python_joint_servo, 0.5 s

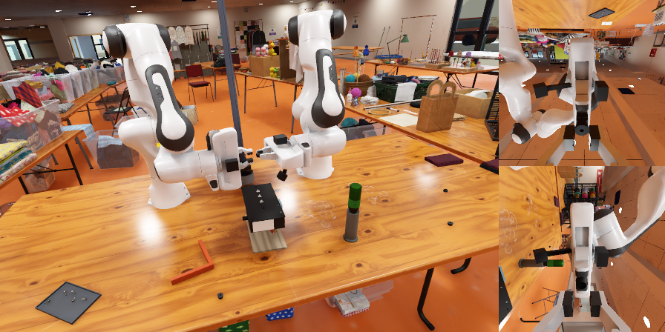R joints 5 -8 14 156 107 82 -59, 399 -50 300, 0 100 0, 1 0 100, 18. L joints -11 -6 39 152 116 78 -149, 399 -6 300, 0 -100 0, 100 0 -1, 15. Camera 1190 -217 651, -88 19 -43, 24 97 -7
right.servo_j([0.083, -0.141, 0.252, 2.722, 1.873, 1.423, -1.024])
right.gripper.move(0.018)
left.servo_j([-0.185, -0.100, 0.676, 2.651, 2.021, 1.360, -2.600])
left.gripper.move(0.015)

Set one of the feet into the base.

right.servo_j([0.108, -0.126, 0.277, 2.705, 1.918, 1.395, -1.030])
left.gripper.move(0.011)
